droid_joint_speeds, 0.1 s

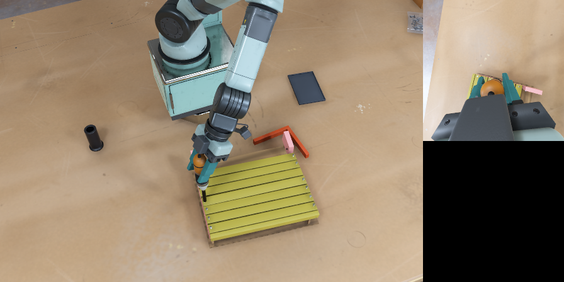R joints -45 45 -58 122 21 22 56, 431 -131 222, 14 -48 -86, -96 -27 -1, 39. Camera 1105 -281 1219, -60 17 -78, 33 94 -5

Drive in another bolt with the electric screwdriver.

[0.01, 0.01, 0.02, 0.01, 0.00, -0.02, 0.00, 0.69]
